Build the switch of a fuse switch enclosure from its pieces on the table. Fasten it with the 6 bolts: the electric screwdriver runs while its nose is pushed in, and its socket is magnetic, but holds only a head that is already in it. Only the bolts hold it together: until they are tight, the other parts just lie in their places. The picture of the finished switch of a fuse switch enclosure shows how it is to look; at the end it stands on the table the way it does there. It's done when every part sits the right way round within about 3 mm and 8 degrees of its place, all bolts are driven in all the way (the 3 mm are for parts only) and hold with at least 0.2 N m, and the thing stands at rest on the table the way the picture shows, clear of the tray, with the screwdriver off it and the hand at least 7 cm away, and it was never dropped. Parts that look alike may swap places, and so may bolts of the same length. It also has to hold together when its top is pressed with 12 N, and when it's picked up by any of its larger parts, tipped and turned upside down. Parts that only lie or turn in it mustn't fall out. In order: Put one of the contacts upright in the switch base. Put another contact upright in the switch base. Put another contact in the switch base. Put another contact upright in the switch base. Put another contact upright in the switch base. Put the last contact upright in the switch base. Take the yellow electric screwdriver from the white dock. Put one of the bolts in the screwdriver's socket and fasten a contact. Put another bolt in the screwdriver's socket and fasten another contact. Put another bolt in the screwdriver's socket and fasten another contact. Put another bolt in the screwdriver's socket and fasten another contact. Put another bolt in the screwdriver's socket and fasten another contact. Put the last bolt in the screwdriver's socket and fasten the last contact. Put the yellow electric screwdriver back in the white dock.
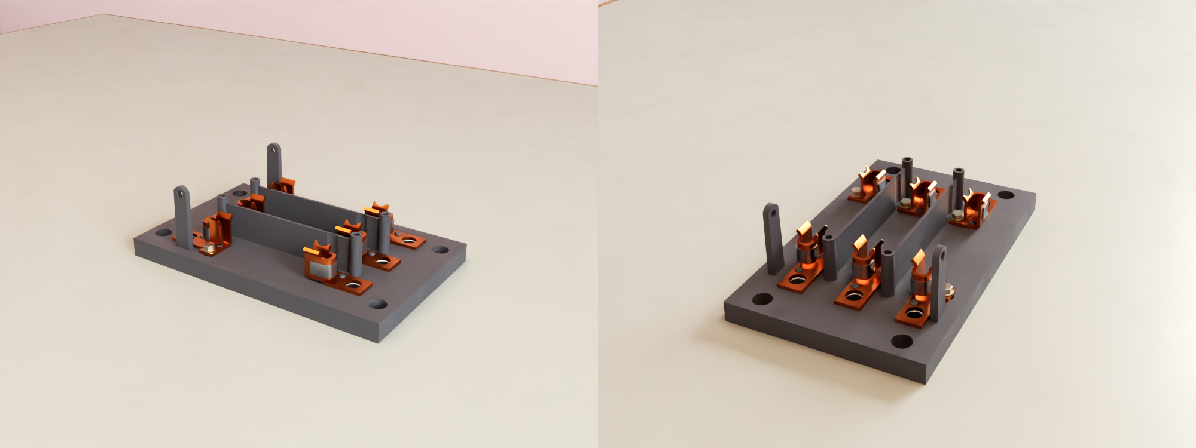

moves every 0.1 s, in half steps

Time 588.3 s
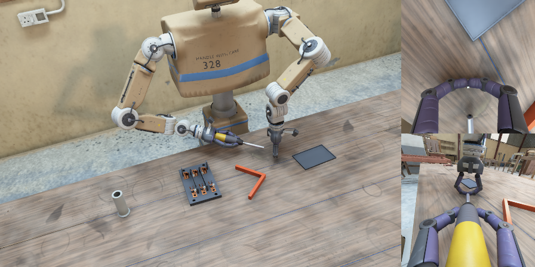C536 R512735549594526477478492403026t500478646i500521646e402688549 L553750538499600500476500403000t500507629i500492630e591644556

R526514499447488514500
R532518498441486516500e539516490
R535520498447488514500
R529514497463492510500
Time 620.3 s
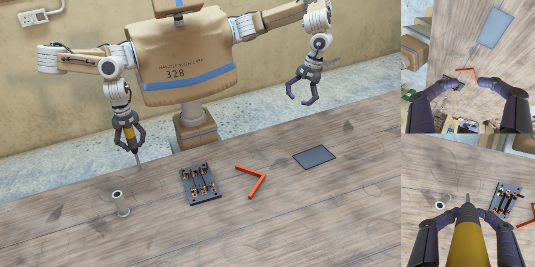C536 R418688499501600497591500541026t500478646i500521646e368605518 L572682534467594490569517430031t500524630i500476631e601613596

B500449500
B500460500
B500473500
B500485500
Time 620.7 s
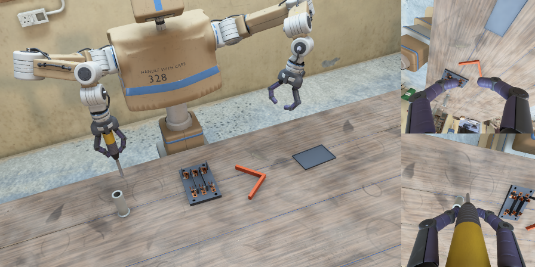C536 R400688494501600497591500541026t500478646i500521646e352605513 L554682529467594490569516430031t500524630i500476631e584613591

hold
hold
hold
hold
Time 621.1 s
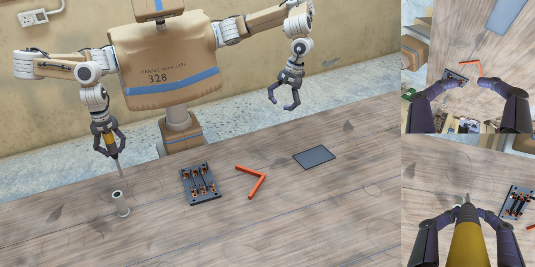C536 R400688494501600497591500541026t500478646i500521646e350605513 L554682529467594489569517430031t500524630i500476631e583613590

hold
hold
Rt500522491
hold
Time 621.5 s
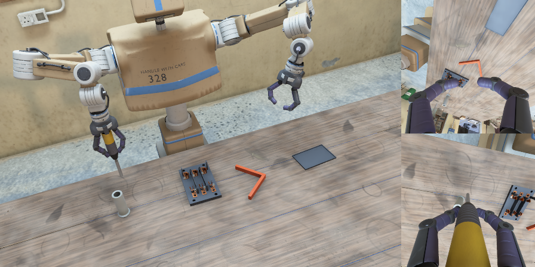C536 R400688494501600497591500541026t500478646i500520646e351605513 L554682529467594490569517430031t500524630i500476631e583613590

hold
hold
hold
hold
hold
hold
Ri500468484
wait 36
R498494497500502500500
R495488486500504500500e508486504
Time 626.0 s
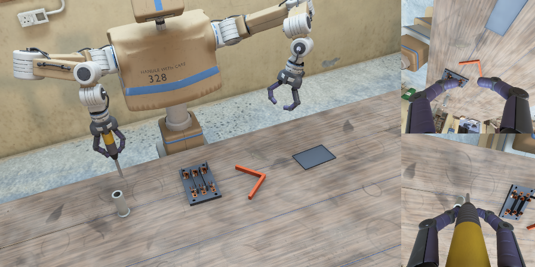C536 R400688493501600497591500540026t500478646i500520646e351605513 L554682529467594489569517430031t500524630i500476631e583613590

R492478467500508500500
R490468442500512500500e522472504
R489468430500516500500e530472501
R490476432497516499500
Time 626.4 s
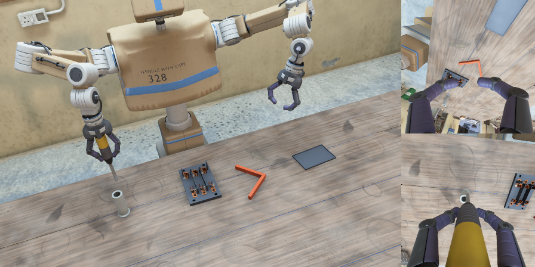C536 R399683481501600498595500532026t500478646i500520646e354600514 L554682528467594489569517430031t500524630i500476631e583613590

R493496450497512499500
R494518470
R497528488500502500500
R498524497
